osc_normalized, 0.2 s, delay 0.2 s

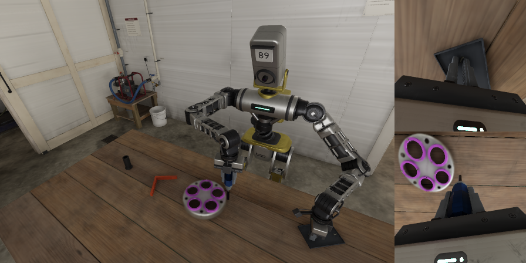R 483 -3 230, 0 0 -100, -25 97 0, 33. L 405 348 15, 0 0 -100, -99 -14 0, 11. Base. Camera 1021 246 854, -68 -50 -54, -55 83 -7

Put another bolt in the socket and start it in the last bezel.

[0.000, 0.000, 0.000, 0.000, 0.000, 0.000, 0.58, -0.003, 0.006, -0.006, 0.000, 0.000, 0.000, 1.00, 0.000, 0.000, 0.000]
